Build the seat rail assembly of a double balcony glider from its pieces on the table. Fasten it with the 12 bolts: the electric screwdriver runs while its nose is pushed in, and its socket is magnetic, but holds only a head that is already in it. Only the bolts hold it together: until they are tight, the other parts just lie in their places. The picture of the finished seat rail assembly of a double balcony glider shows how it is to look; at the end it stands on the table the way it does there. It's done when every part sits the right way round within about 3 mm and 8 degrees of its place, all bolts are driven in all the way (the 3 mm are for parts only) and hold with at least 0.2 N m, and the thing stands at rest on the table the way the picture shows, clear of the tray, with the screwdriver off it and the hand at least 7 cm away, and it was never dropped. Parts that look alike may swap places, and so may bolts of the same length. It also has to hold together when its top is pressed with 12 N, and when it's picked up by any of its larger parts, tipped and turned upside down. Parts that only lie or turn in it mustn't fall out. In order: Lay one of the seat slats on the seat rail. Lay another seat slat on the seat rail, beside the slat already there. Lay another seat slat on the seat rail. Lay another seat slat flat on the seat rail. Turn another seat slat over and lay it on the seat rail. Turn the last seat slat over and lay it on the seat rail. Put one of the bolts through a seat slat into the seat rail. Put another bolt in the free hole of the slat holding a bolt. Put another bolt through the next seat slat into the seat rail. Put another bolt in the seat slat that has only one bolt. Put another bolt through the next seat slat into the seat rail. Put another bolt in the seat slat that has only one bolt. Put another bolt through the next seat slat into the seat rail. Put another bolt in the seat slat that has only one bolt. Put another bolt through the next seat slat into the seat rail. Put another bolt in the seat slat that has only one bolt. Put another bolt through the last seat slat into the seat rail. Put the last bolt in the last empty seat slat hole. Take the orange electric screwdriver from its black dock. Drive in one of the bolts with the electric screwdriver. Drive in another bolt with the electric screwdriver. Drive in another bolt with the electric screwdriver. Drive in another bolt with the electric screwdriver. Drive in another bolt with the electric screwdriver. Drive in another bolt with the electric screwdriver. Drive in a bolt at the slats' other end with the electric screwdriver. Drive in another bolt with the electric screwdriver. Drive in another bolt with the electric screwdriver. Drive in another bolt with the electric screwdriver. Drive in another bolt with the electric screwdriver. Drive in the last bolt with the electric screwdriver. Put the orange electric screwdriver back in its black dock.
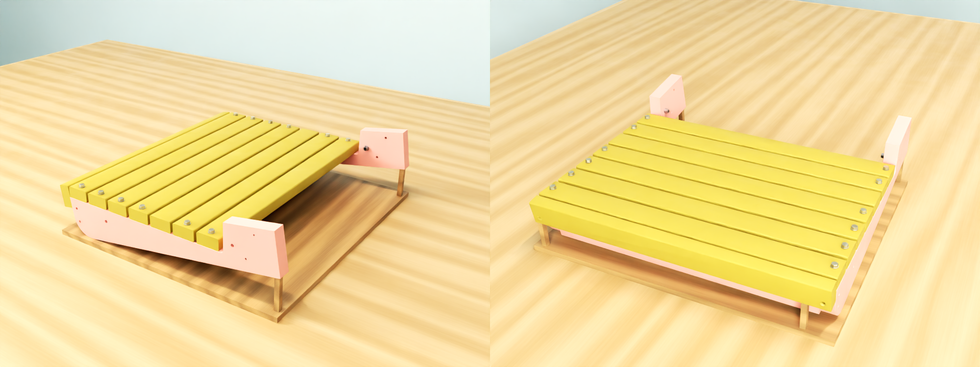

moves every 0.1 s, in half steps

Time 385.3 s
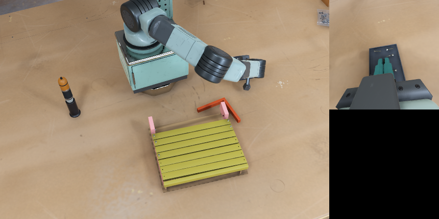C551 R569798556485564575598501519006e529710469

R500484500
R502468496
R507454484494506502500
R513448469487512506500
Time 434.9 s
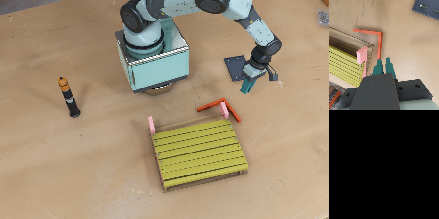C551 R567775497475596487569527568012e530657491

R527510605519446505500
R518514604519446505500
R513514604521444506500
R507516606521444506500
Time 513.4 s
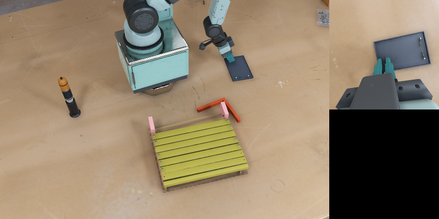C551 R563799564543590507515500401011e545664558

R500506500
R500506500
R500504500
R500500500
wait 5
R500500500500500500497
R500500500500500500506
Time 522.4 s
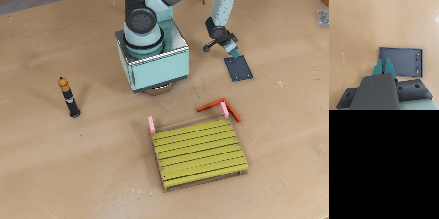C551 R567791564549585520539500408012e546661544

R489504496513500469500
R491506495513500471500
R492506496511500473500
R493508498508500478500
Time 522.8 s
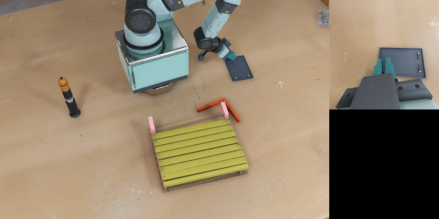C551 R565793563565571527539500408012e553674540

R493512498507500484500
R499514498505500491500
R500514500502500496500
R500510500
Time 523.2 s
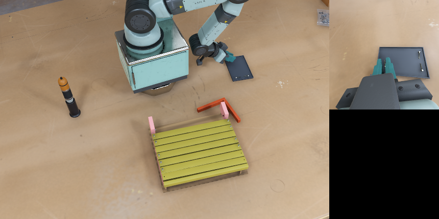C551 R564795563570565530539500408012e556683539

hold
hold
hold
Re500504466
hold
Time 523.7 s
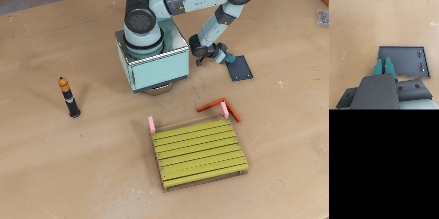C551 R564796563570565530539500408012e556684536

hold
R500502503
R501506502
R500508500
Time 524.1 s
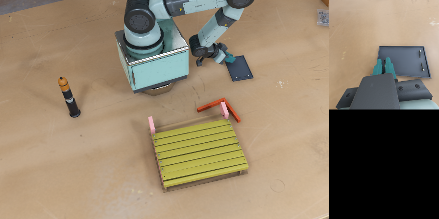C551 R564796563570565530539500408012e556685534

R500508500
R500506500
R500506500
R500506500
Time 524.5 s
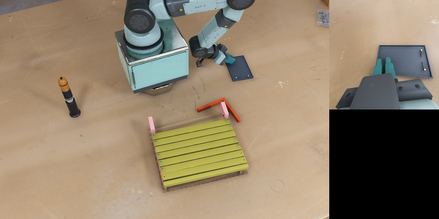C551 R564798563570565530539500408012e557687534

R500506500
R500500500
hold
hold
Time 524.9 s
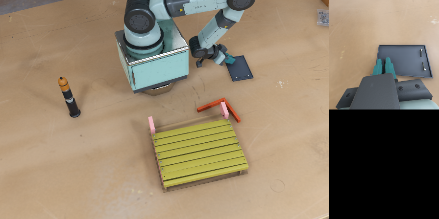C551 R564798563570565530539500408012e557687534

hold
hold
hold
R500500500500500500497
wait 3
R500500500500500500497
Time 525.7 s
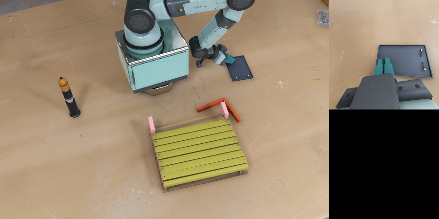C551 R564798563570565530539500408008e557687534

hold
hold
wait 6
Re499506467
hold
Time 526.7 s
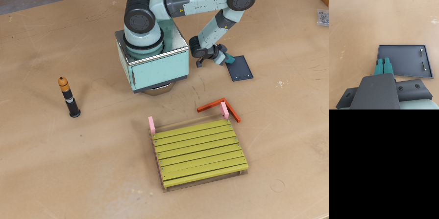C551 R564798563570565530539500408006e557687532

hold
hold
hold
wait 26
R500496500
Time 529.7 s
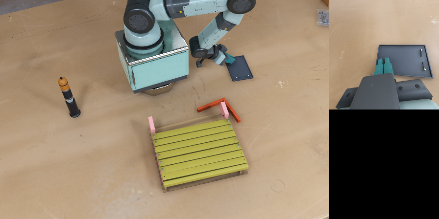C551 R564798563570565530539500408006e557688530

R500484500
R503468497498500501500
R511452488495502504500
R520446473488506507500
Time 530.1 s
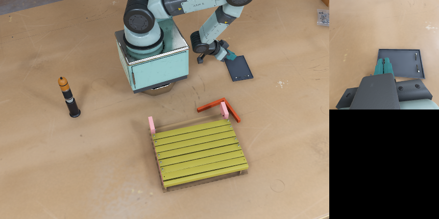C551 R565790561570567527537498407006e554679530

R532452451480510511500
R538464433474510516500
R541474417471512521500
R539480409471514524500
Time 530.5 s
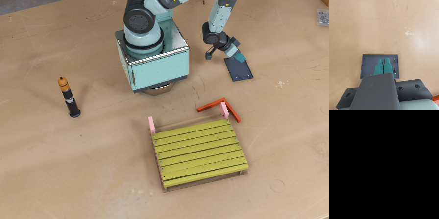C551 R573783547562578508531485406006e545658531

R538486401473514527500
R537488397473512530500
R532490394476512530500
R526492393479512531500
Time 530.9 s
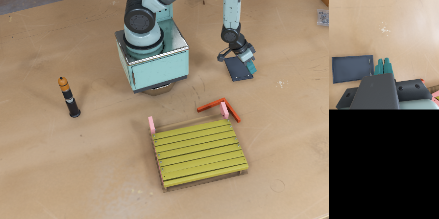C551 R580781525544589488527474407006e538649534

R516494396481510531500
R512494395483510532500
R506494391485510533500
R502494392488510533500
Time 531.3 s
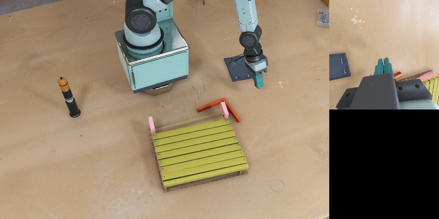C551 R583779502521595476527470408006e540651538

R496494394491508533500
R492496395493508532500
R489496398495510532500
R485496403497510534500
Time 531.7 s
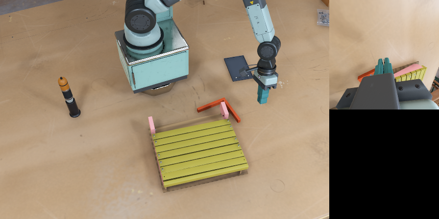C551 R582778480497596471528473408006e545658534

R479496406498508533500
R475498404503508532500
R473500401504508530500
R467500397506508529500
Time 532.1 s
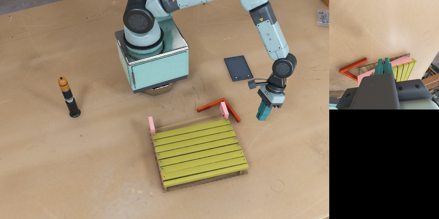C551 R576778459473593474528481406006e549669522

R464500403509508529500
R459502407510508528500
R461504421509508524500
R461504431508508522500
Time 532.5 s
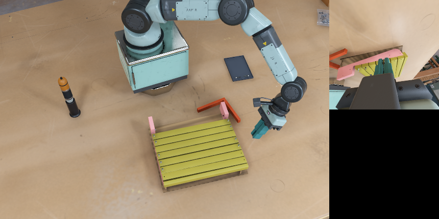C551 R568778441454587482524493403006e549682504

R468504446507506518500
R473504455506504513500
R480506470505502509500
R486506480504502505500
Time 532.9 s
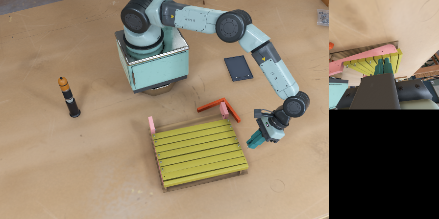C551 R563779432445583487522500402006e547692494

R494504489
hold
hold
hold
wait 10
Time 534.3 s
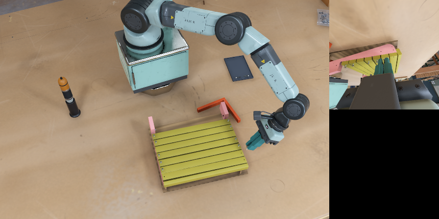C551 R563779431445583488522500402006e547693493

R496502498
R489504496
R482504494
R478504492
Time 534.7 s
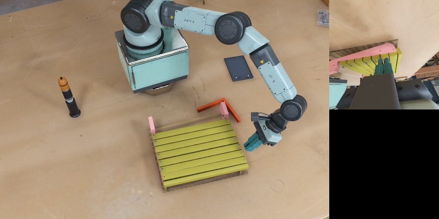C551 R560780430445583488522500402006e546692492

R481506492
R489508496
R496506498
hold
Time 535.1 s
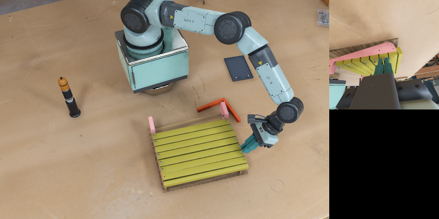C551 R558781430445583488522500402006e546692492

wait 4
R500502500
R500504500
R500504500
R500504500
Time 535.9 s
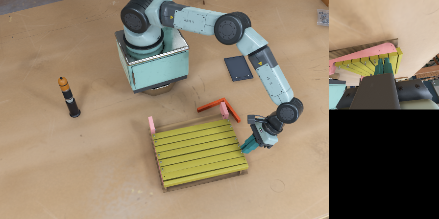C551 R558782430445583488522500402006e546692492

R500504500
R500504500
R500506500
R500508500
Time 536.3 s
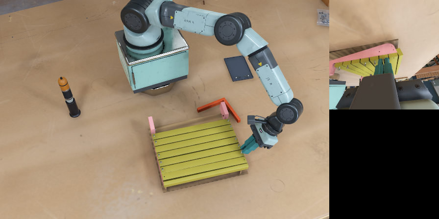C551 R558783430445583488522500402006e546693492

R500510500
R500512500
R500510500
hold
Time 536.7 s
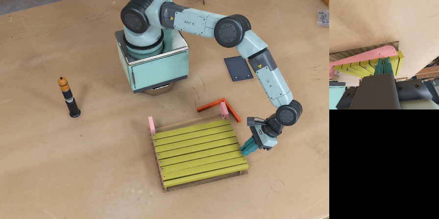C551 R558785430445583488522500402006e546695491

hold
hold
hold
R500500500500500500505
hold
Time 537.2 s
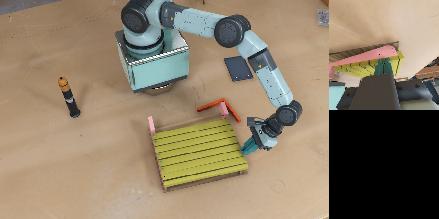C551 R558785430445583488522500402006e546695491

hold
hold
hold
hold
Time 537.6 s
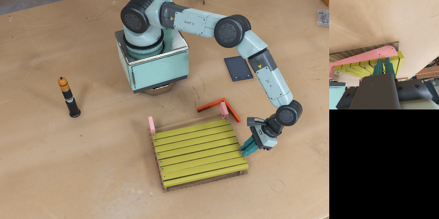C551 R558785430445583488522500402011e546695491

hold
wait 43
R503490500
R507476502
R514472507499500498500
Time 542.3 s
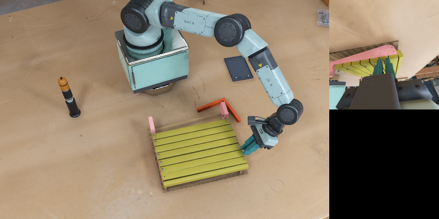C551 R558783430445583488522500402011e546693492

R517476514497500497500
R523484531496500493500
R531488550493498488500
R536492569492498484500
